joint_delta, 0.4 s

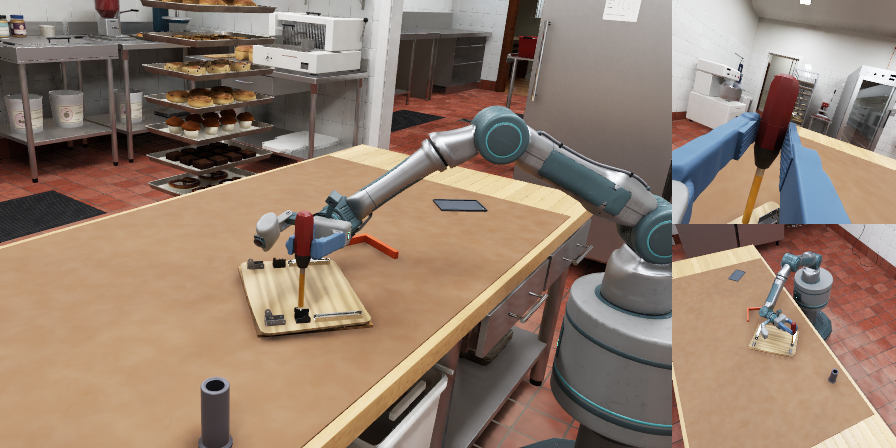R joints -34 58 71 107 80 48, 532 617 171, -27 96 12, 96 27 0, 30. Torso joints 6. Base. Camera -102 1409 609, 53 -77 -36, -81 -59 7

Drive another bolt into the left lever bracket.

R500511498502503492470
